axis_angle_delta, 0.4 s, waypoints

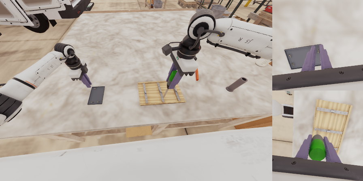R 418 -216 190, 0 2 -100, 100 -2 0, 37. L 571 281 51, 0 -1 -100, 100 -5 0, 14. Base. Camera 141 -8 555, 56 -6 -82, -11 -99 0

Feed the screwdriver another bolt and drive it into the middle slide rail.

right position: -0.1 -0.1 -1.2; gripper: 2.7
left position: 0.0 0.0 0.0
base: 0.0 0.0 0.0
